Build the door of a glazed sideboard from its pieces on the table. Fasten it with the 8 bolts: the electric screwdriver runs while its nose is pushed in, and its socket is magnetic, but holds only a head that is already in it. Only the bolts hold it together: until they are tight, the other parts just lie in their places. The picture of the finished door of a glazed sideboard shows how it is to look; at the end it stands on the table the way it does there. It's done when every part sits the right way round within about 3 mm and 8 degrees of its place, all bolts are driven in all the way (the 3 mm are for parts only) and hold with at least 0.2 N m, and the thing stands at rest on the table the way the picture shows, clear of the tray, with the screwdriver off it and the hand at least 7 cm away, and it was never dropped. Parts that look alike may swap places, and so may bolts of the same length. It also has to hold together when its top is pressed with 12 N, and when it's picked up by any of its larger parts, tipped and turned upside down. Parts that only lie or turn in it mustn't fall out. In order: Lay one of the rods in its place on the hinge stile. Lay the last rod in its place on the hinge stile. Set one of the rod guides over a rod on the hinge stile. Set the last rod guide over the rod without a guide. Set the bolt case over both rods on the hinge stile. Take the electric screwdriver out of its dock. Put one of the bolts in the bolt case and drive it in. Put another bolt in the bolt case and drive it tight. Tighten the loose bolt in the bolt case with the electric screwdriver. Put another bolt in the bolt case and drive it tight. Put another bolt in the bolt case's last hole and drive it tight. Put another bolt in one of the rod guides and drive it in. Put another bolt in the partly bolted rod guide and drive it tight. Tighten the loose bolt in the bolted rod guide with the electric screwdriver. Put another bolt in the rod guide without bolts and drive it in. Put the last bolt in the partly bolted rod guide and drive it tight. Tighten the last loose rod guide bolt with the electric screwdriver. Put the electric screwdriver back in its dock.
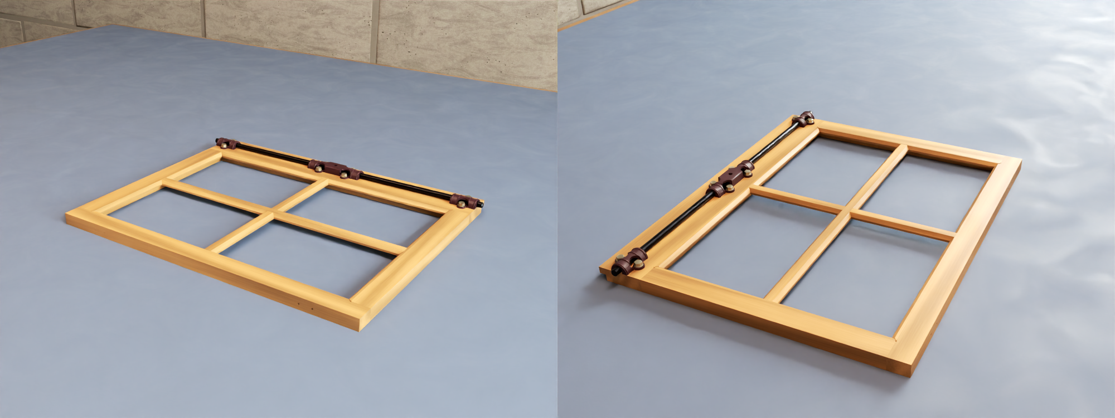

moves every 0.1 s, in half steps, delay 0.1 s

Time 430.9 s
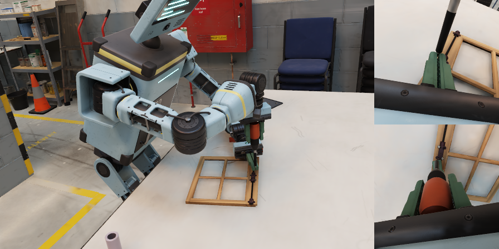C525 R543647521500600501404500473038e488607469 L543678522511527404401500489002e525653650

R500500500500462500500
R500498500500464500500
R500498500500464500500
R501500502500464500500
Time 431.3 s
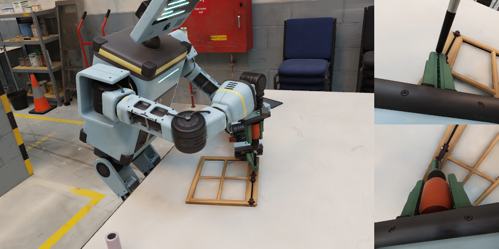C525 R543647521500600501415500447038e488606469 L543678521511527404401500489002e525653650

R501500502500464500500
R501498502500462500500
R500498500500462500500
R500500500500466500500
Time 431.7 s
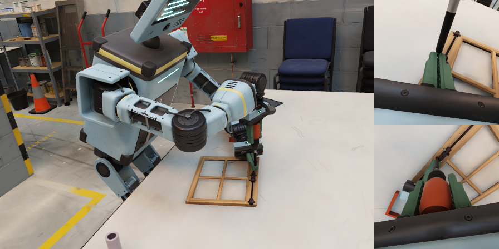C525 R543647522500600500434500425038e489605469 L543678522511527404401500489002e525653650

R500500500500478500500
hold
hold
hold
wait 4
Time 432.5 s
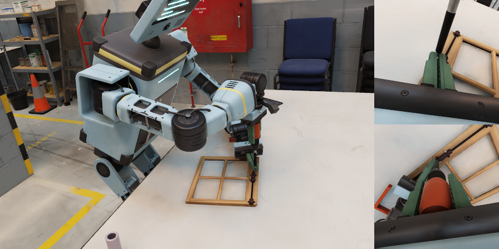C525 R543647522499600500442500419038e489605469 L543678522511527404401500489002e525653650

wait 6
R501500502
hold
R498498501
hold
hold
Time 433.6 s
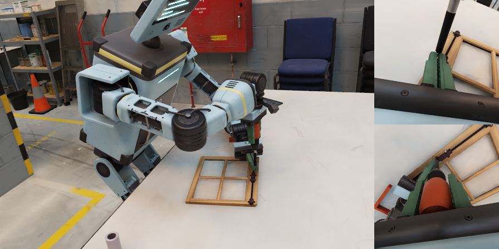C525 R543647522500600500442500419038e489605469 L543678522511527404401500489002e525653650

R500500500
R500500500502506499500
R500500500500520500500
R500498500500532500500
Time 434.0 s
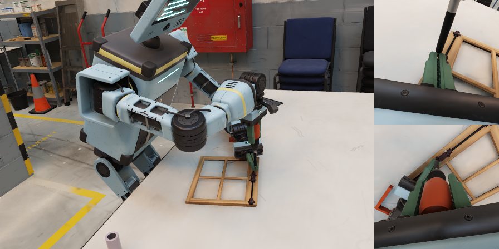C525 R543647522500600500436500423038e489605469 L543678522511527404401500489002e525652650

R500500500500538500500
R500500500500538500500
R500500500500536500500
R500500500500536500500
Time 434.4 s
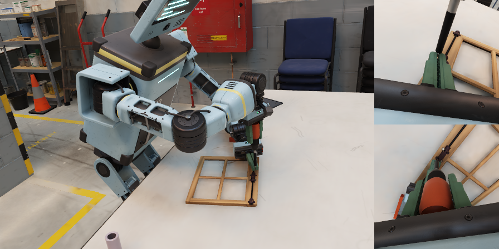C525 R543647522500600500417500444038e488606469 L543678522511527404401500489002e525653650

R500498500500538500500
R500498500500538500500
R500500500500536500500
R498500501500536500500
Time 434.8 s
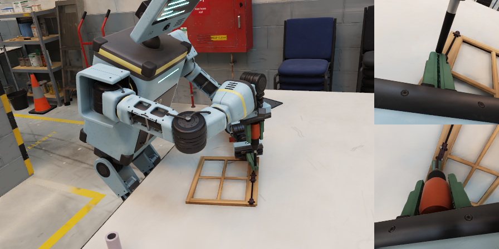C525 R543648522500600500404500471038e488607469 L543678521511527404401500489002e525653650

R498498501500536500500
R500498500502536499500
R500498500502538499500
R500498500500538500500
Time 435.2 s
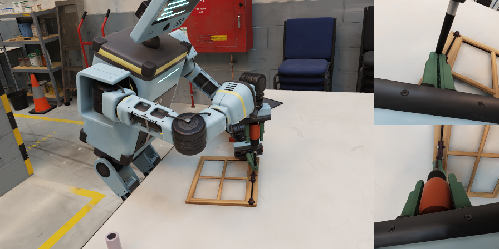C525 R543648521500600501400500499038e488609469 L543678522511527404401500489002e525653650

R500500500500536500500
R500500500500530500500
R498498501500516500500
hold
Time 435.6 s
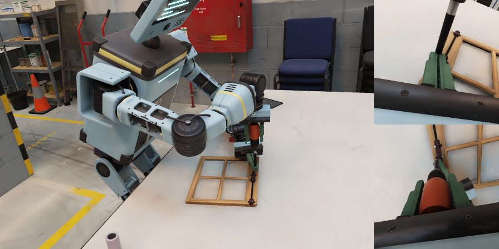C525 R543648521500600501402500520038e488609469 L543678522511527404401500489002e525653650

hold
hold
Re502516506
hold
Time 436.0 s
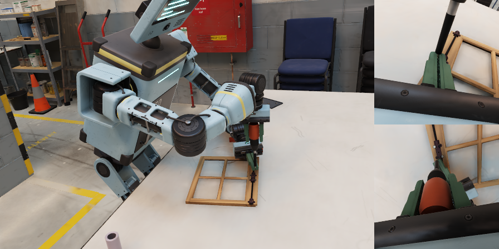C525 R543648521500600501402500520038e488611470 L543678521511527404401500489002e525653650

hold
L502498499500500500514
R500500500 L500502500500500500507
hold
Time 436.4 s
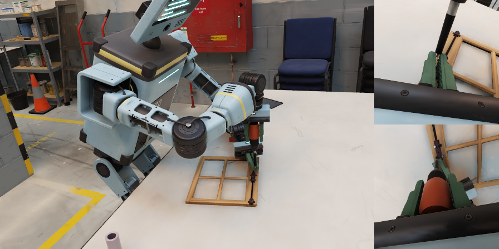C525 R543648522500600501402500520038e488612470 L543678522511527404401500489007e525653650

hold
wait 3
L498500509
L495502518502500501500
L489506520515500502500e485506512
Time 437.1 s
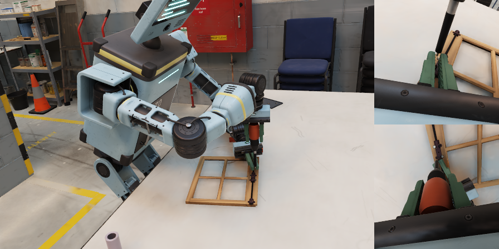C525 R543648522500600501402500520038e488612470 L543678524511528404401499489007e525653652

L479506514532500504500
L473508507536500504500
L476508504534498503500
R500504500 L485510504526500503500
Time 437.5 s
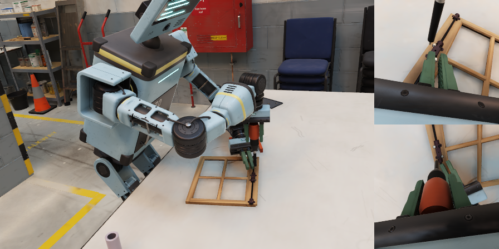C525 R543648522500600501402500520038e488611470 L538680526510550414401500488007e523655650

R500508500e499494496 L490512503517500502500
R499516498 L494516502511500501500
R499518498e498494492 L496514499
R500516500 L498508499500500500500
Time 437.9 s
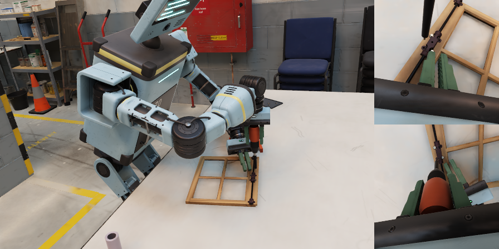C525 R543652521500600501402500520038e488611469 L536683526509558419401500488007e523655648

R502506499
hold
L500500500
hold
